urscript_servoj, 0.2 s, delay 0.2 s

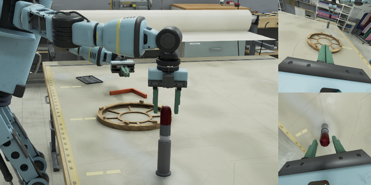R joints 98 73 -77 48 -94 90 80, 431 -721 208, -1 0 -100, 97 -26 -1, 50. L joints 58 34 -57 77 -43 55 -96, 495 58 122, -1 -99 -14, -100 1 0, 2. Torso joints 461. Base. Camera 29 -1913 620, 25 93 -28, 97 -25 2
servoj([1.7114, 1.2810, -1.3359, 0.8440, -1.6410, 1.5685, 1.3921]) # right
rq_move(140) # right
servoj([1.0191, 0.5882, -0.9971, 1.3515, -0.7480, 0.9606, -1.6759]) # left
rq_move(251) # left
set_torso([0.461])
set_base([0.000, 0.000, 0.0000])

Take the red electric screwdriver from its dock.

servoj([1.5840, 1.2592, -1.3440, 0.8144, -1.5814, 1.4356, 1.3798]) # right
rq_move(255) # left
